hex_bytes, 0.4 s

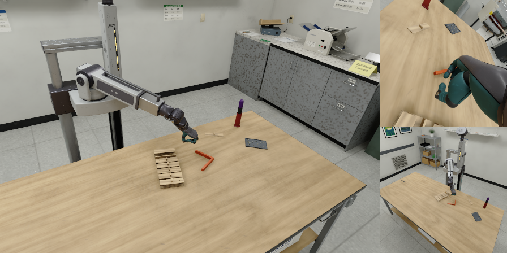R 56 967 1286, -12 99 -1, 98 12 16, 2, tips 18 33 104, 18 63 105, 6 36 87, -8 31 78, -18 33 71. Base. Camera 1815, 4 55 84, 100 -6 0

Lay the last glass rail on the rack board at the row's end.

AF1B367B07FF7ED894FC0800800800800800800800800800800800800800800800800800800
